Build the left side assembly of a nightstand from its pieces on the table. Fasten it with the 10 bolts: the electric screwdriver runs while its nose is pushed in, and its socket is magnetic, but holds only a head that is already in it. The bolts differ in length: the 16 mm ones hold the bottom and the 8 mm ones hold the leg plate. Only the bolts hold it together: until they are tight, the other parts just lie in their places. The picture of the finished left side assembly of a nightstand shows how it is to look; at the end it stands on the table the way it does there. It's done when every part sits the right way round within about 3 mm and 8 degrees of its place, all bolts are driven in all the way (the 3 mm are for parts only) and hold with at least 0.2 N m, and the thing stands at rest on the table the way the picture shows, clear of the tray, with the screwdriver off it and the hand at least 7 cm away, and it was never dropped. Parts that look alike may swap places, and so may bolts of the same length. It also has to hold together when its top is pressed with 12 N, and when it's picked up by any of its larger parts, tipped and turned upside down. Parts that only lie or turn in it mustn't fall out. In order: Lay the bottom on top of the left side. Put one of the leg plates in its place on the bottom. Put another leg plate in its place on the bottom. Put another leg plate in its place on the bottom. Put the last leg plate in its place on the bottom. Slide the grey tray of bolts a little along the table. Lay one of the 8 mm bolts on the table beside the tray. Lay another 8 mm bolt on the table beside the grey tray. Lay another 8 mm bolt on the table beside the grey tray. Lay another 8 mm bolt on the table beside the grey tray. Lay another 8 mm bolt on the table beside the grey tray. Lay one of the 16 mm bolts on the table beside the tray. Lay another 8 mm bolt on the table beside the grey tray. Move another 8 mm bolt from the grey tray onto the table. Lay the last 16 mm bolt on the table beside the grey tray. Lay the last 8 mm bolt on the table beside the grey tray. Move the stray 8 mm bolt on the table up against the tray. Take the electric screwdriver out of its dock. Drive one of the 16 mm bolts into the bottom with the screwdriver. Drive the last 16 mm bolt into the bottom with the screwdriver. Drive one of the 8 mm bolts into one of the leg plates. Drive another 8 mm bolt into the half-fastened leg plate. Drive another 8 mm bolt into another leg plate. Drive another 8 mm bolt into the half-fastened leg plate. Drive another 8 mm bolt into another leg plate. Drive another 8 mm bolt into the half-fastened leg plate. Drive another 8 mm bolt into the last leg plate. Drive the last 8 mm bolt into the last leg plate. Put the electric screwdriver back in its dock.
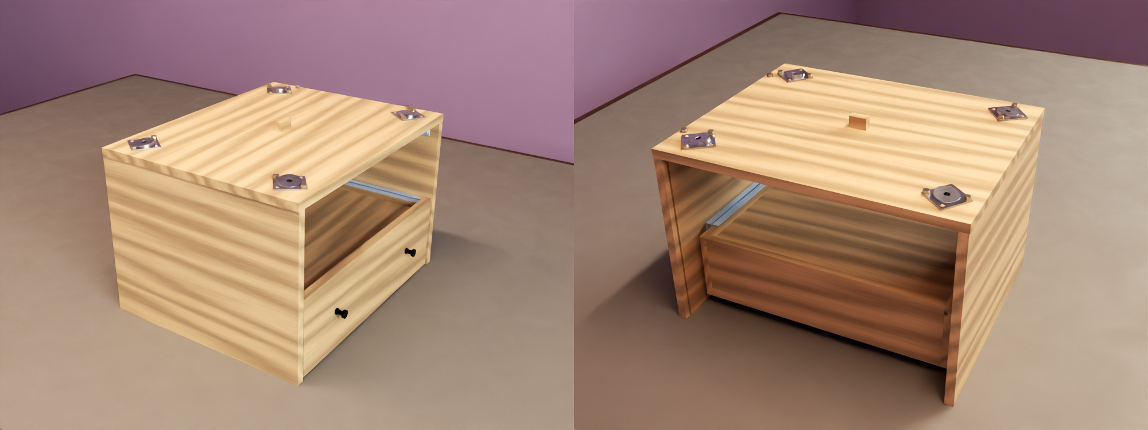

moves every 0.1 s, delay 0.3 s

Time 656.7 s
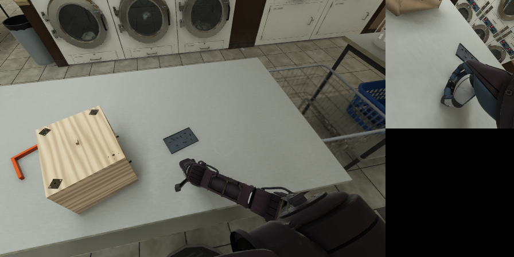C551 R491682335499600500458499591012t514522590i514558591m505537563r492534555l482533549e557618281 E474551

Rt501508498i501493498m500500497r500500498l500500498
Rt501511496i502489496
Rm500500497r500500497
Ri502490496m500500497l501500498
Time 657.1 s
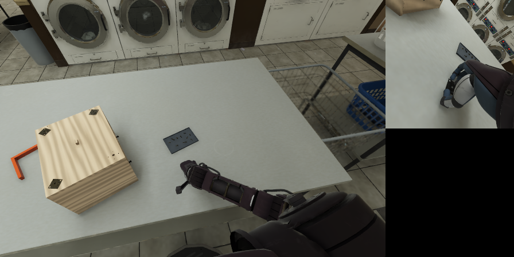C551 R492682333499600500458499591014t514521591i514559591m505537562r492534555l482533549e558618279 E474551

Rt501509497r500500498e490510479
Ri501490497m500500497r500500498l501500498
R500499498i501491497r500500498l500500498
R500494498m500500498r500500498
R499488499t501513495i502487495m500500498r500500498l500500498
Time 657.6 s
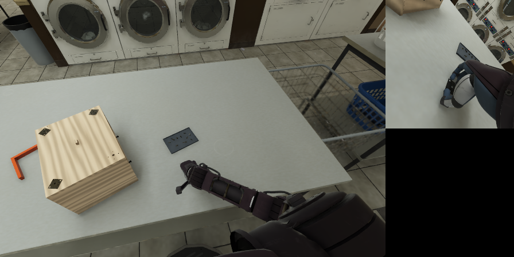C551 R492682333499600500458499591014t514521590i515559591m505537557r492534552l483533546e557619276 E474551

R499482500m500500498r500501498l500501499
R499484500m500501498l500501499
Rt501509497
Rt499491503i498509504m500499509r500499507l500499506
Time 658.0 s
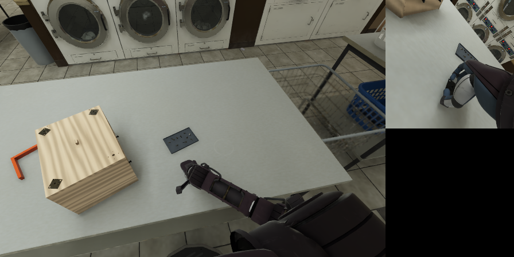C551 R492679332499600500458500591014t514521591i514559591m506537555r492534549l482533544e557620274 E474551

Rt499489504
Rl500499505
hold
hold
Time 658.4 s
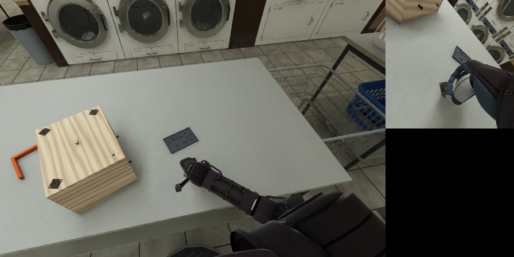C551 R492675333499600500458500591000t515532587i516548588m506537555r492534550l482534545e558619274 E474551

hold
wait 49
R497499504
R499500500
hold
